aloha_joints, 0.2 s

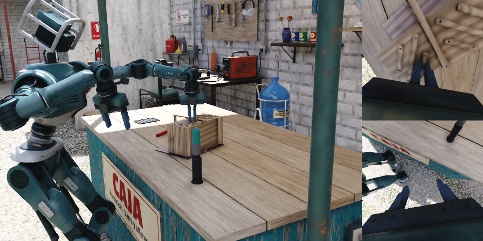R joints 74 79 -53 113 -72 94 -34, 391 -325 275, 11 32 -94, 94 -34 -1, 70. L joints 96 18 -103 49 -78 86 128, 618 169 173, 0 0 -100, 99 14 0, 11. Torso joints 356. Base. Camera 746 -1578 599, -10 97 -24, 99 10 -3
[1.682, 0.309, -1.797, 0.859, -1.361, 1.492, 2.239, 0.10, 1.299, 1.384, -0.933, 1.973, -1.265, 1.644, -0.586, 0.64, 0.356, 0.000, 0.000, 0.000]

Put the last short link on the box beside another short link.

[1.673, 0.309, -1.799, 0.858, -1.365, 1.483, 2.236, 0.00, 1.299, 1.384, -0.933, 1.974, -1.265, 1.644, -0.586, 0.64, 0.356, 0.000, 0.000, 0.000]
